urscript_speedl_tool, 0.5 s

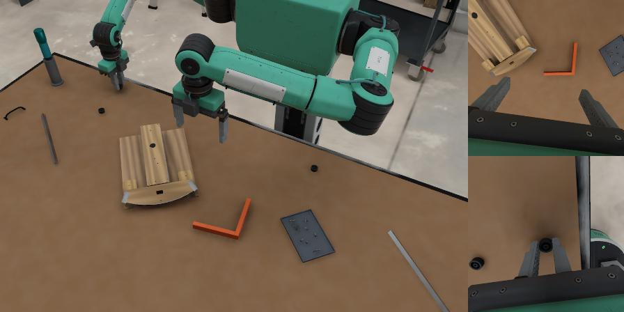R -430 1008 1316, 1 100 0, 47 0 88, 21. L -82 731 778, 0 100 0, 88 0 -47, 110. Base. Camera 1034, 0 73 69, 100 0 0

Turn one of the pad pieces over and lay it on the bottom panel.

speedl(in_tool([-0.006, -0.002, -0.191, 0.00, 0.00, 0.00]), a=5) # right
rq_move(218) # right
speedl(in_tool([0.000, 0.000, 0.000, 0.00, 0.00, 0.00]), a=5) # left
rq_move(0) # left
set_base([0.000, 0.000, 0.000])
